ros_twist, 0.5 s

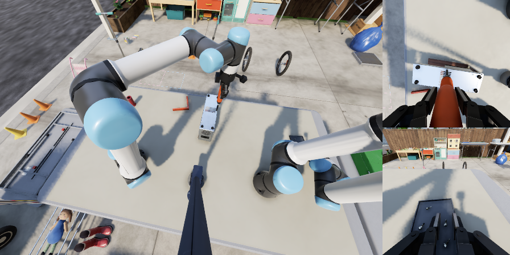R 345 -701 38, 88 2 -47, 2 -100 0, 22. L 430 -64 328, 0 0 -100, -99 -11 0, 42. Camera -95 12 846, 48 9 -87, 18 -98 0

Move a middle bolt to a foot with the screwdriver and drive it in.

right_twist: {linear: {x: 0.000, y: 0.000, z: 0.000}, angular: {x: 0.00, y: 0.00, z: 0.00}}
right_gripper: {position: 0.022}
left_twist: {linear: {x: -0.007, y: 0.006, z: -0.002}, angular: {x: 0.00, y: -0.02, z: 0.40}}
left_gripper: {position: 0.033}
